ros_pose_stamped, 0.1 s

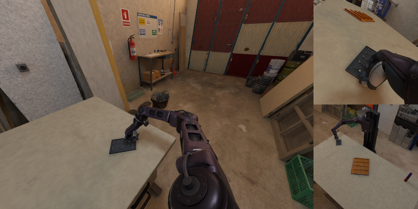R 466 -330 17, -24 19 -95, 63 78 0, 6, tips 15 26 90, 15 52 92, 5 37 62, -8 34 56, -18 33 50. Base. Head -54 33. Camera 103 -76 553, 49 -68 -54, -81 -58 0
pose: {position: {x: 0.4662, y: -0.3297, z: 0.0173}, orientation: {x: -0.328, y: -0.932, z: -0.052, w: 0.145}}
gripper: {position: 0.0060}
thumb: {thumb_x: 0.0149, thumb_y: 0.0260, thumb_z: 0.0903}
index: {index_x: 0.0150, index_y: 0.0525, index_z: 0.0921}
middle: {middle_x: 0.0048, middle_y: 0.0367, middle_z: 0.0619}
ring: {ring_x: -0.0079, ring_y: 0.0339, ring_z: 0.0556}
little: {little_x: -0.0182, little_y: 0.0330, little_z: 0.0497}
base: {forward: 0.0000, left: 0.0000, turn_left: 0.000}
head: {pan: -0.948, tilt: 0.570}

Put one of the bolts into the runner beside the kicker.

pose: {position: {x: 0.4652, y: -0.3286, z: 0.0166}, orientation: {x: -0.328, y: -0.932, z: -0.052, w: 0.145}}
thumb: {thumb_x: 0.0149, thumb_y: 0.0266, thumb_z: 0.0907}
index: {index_x: 0.0149, index_y: 0.0525, index_z: 0.0920}
middle: {middle_x: 0.0047, middle_y: 0.0367, middle_z: 0.0620}
ring: {ring_x: -0.0079, ring_y: 0.0340, ring_z: 0.0557}
little: {little_x: -0.0181, little_y: 0.0330, little_z: 0.0498}
base: {forward: -0.0001, left: -0.0002, turn_left: 0.000}
head: {pan: -0.947, tilt: 0.571}
